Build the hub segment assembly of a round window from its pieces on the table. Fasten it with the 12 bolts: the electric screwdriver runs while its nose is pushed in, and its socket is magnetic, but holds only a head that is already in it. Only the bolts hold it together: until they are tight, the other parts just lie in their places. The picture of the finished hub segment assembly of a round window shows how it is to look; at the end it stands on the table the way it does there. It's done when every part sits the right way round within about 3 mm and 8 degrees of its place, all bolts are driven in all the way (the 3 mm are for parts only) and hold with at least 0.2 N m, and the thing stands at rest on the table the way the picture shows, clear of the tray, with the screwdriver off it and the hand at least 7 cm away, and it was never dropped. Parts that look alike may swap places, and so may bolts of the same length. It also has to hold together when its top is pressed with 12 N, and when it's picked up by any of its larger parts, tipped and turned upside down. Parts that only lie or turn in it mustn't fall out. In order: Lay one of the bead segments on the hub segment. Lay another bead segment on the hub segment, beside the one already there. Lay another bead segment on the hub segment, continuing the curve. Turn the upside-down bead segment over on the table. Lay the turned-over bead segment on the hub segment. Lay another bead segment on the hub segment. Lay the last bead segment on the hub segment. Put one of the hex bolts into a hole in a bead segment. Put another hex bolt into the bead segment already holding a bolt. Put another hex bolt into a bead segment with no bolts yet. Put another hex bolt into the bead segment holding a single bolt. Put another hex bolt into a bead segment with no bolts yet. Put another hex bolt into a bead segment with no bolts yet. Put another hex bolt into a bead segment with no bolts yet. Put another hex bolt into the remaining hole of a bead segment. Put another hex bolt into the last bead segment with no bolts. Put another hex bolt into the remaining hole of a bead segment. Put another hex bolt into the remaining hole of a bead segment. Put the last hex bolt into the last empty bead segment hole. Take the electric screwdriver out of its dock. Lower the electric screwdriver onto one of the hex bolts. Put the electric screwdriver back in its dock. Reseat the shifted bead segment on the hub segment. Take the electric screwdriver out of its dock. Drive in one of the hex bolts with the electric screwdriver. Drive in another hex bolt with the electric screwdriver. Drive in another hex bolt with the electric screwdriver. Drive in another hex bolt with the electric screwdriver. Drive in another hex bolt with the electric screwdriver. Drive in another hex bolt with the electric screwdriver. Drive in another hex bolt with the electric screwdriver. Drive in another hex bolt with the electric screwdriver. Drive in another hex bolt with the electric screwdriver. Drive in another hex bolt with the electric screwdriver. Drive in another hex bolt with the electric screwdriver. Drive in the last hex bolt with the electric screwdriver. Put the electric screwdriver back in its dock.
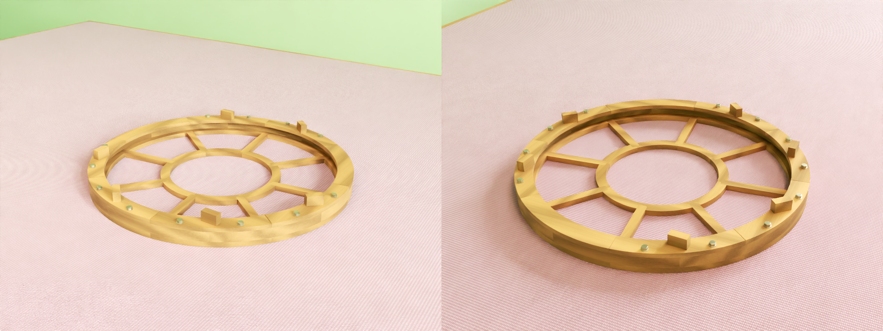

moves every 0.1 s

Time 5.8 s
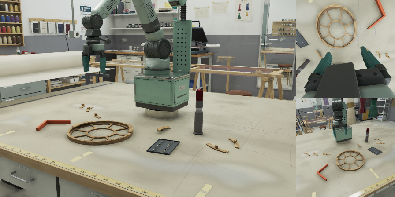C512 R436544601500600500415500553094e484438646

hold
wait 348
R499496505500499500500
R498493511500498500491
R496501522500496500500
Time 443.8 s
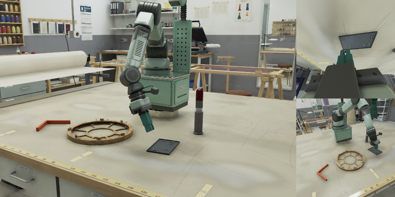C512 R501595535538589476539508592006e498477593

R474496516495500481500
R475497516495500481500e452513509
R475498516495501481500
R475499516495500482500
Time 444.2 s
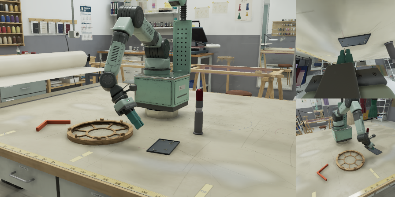C512 R491594541560574469541505591006e478481597

R474500516494500482500
R474501515494500482500
R474502515494500482500
R474504516494500482500
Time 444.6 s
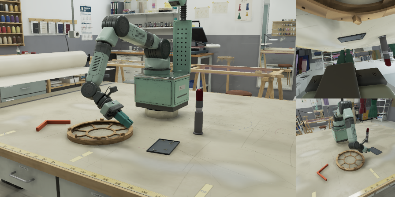C512 R480594548577553464542502591006e460493603

R475507516493500482500
R477511515494500483500
R479516513494499485500
R485518509495499489500
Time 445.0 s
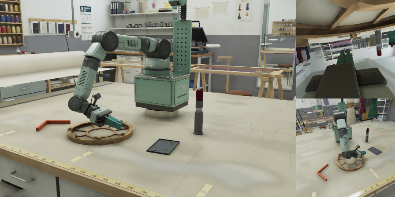C512 R470598554587530461541500591006e447511609

R492517505497500493500
R497513503
R499506501
hold
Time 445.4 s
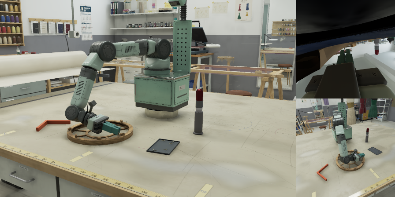C512 R468603556589523460541500591006e445520611

hold
hold
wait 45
R500501500
R500503499
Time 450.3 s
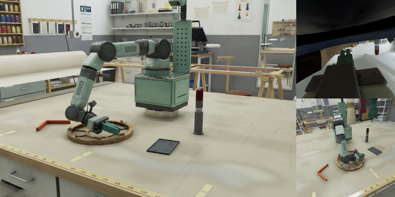C512 R468604556588524460541500591006e445520611

R500504499
R500503499
R499502500
R499502500
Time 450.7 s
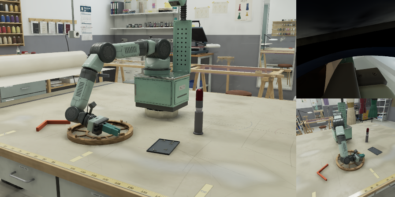C512 R468605555589524460541500591006e445522611

hold
R500501500
R500501500
R501501500
R501501500
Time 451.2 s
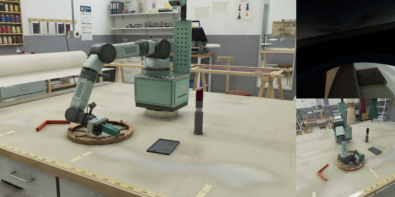C512 R467605555588524460541500591006e445522611

R500501500
hold
hold
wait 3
R500501500
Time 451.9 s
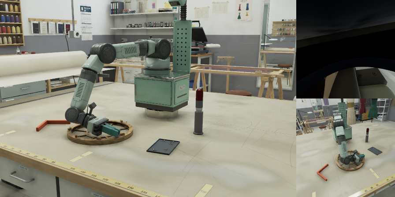C512 R467606555588524460541500591006e445523611

hold
hold
hold
hold
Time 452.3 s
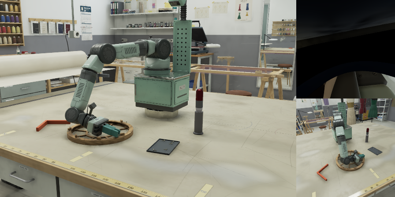C512 R467606555589524460541500591006e445523611

hold
hold
hold
R500501500
hold
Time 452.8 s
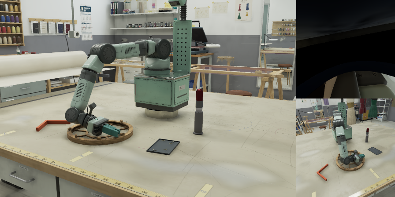C512 R467606555589524460541500591006e445523611

hold
hold
hold
hold
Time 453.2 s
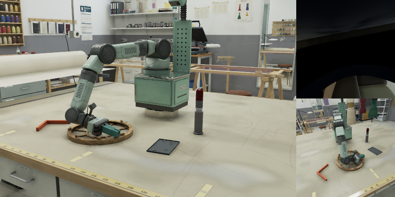C512 R467606555588524460541500591006e445523611

hold
hold
hold
hold
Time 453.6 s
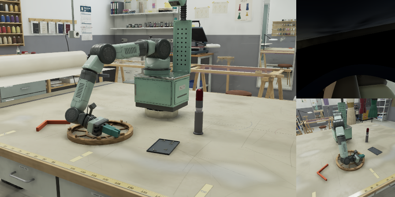C512 R467606555589524460541500591006e445523611

hold
hold
hold
hold
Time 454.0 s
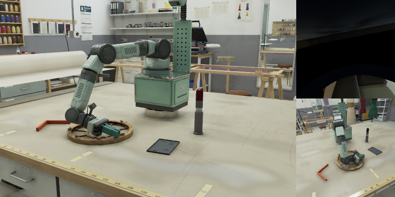C512 R467606555588524460541500591006e445523611

hold
hold
hold
hold
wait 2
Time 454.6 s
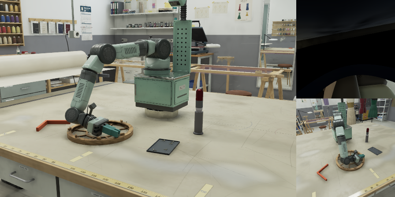C512 R467606555588524460541500591006e445523611

hold
hold
hold
hold
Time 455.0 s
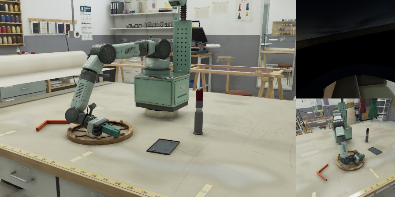C512 R467606555589524460541500591006e445523611

hold
hold
hold
hold
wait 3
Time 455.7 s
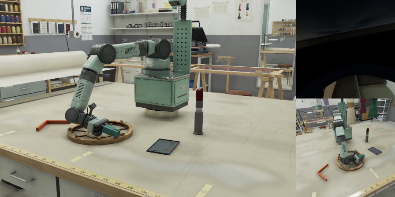C512 R467606555588524460541500591006e445523611

hold
hold
hold
hold
hold
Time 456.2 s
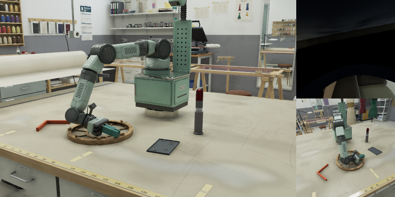C512 R467606555588524460541500591006e445523611

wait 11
R500501500
hold
R500501500500500500514
R500501500500500500505
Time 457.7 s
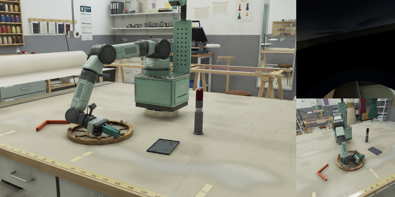C512 R467606555589524460541500591006e445524611

hold
hold
hold
hold
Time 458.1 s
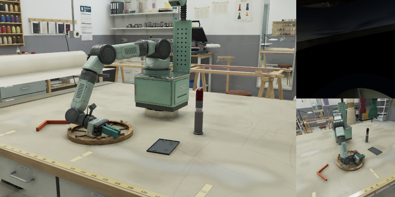C512 R468607556589523460541500591011e445524611

hold
hold
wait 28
R501495500
R503486500501500501500
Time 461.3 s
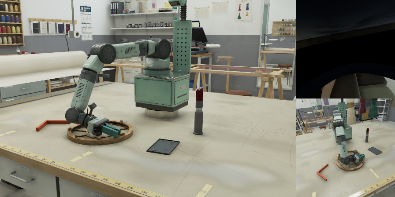C512 R468605555588524460541500591011e445523611

R510479498502500505500e509465492
R520478496504499511500
R527481495506498515505
R529487496508498517500
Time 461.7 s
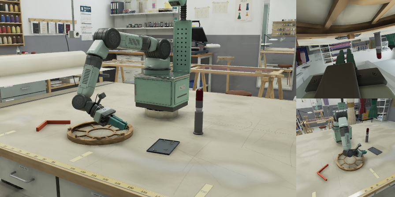C512 R476597554584540463540500592011e451505607

R529492497508498517503
R529495496507498517500
R529497495507497517500
R528498495507497517500
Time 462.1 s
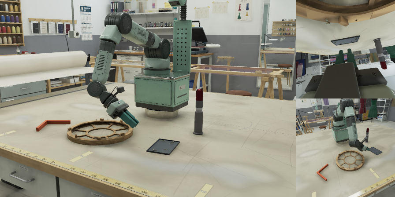C512 R488595552572563471537500593014e466488601

R529498495507498518500
R527500496507498518500
R526501496507498518503
R527502496507498517500
